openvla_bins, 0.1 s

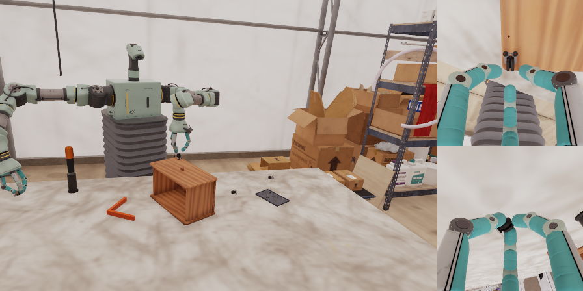R -888 202 1326, 34 92 20, 90 -38 23, 11, tips 0 -15 145, 10 6 144, -11 7 145. L -198 16 1454, -6 95 31, -32 28 -91, 27, tips 0 22 146, 18 -11 146, -18 -11 146. Base. Camera 705, 6 -95 -31

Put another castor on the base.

135 129 124 138 154 120 15 128 128 128 128 128 128 128 128 128 128 128 128 128 128 128 49 128 128 128 128 128 128 128 128 128 128 128 128
